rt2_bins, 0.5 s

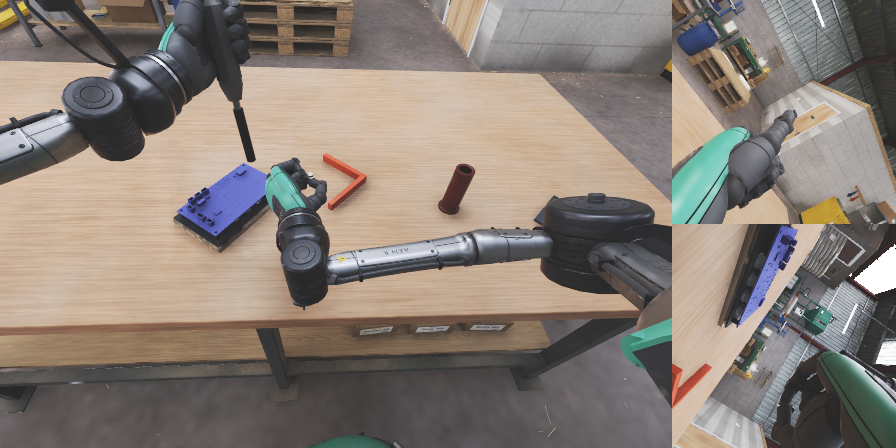R 539 -130 157, 69 -71 -12, 72 70 -2, 0, tips 18 40 106, 19 54 107, 7 45 63, -10 43 56, -22 42 51. L 592 -81 390, 12 -97 19, -99 -12 2, 0, tips 66 -95 80, 21 -43 79, 5 -39 76, -11 -38 73, -29 -46 75. Base. Head -18 42. Camera 140 -26 517, 61 -23 -76, -31 -95 4

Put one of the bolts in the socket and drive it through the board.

0 138 162 137 106 144 131 255 128 128 128 128 128 128 128 128 128 128 128 128 128 128 128 130 102 124 127 131 127 254 128 128 128 128 128 128 128 128 128 128 129 127 128 128 128 128 128 128 128 128
